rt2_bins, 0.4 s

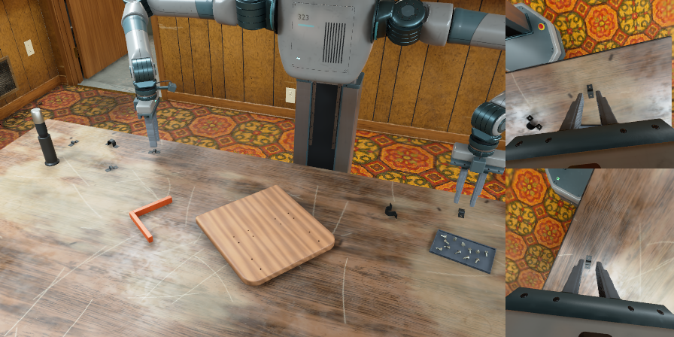R 335 -516 51, 0 0 -100, 95 31 0, 30. L 349 487 51, -1 1 -100, 7 100 1, 30. Base. Camera 1486 259 857, -77 -28 -57, -33 94 -1

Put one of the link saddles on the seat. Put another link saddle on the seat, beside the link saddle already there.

0 128 122 106 128 128 128 196 128 130 105 128 128 128 195 128 128 128
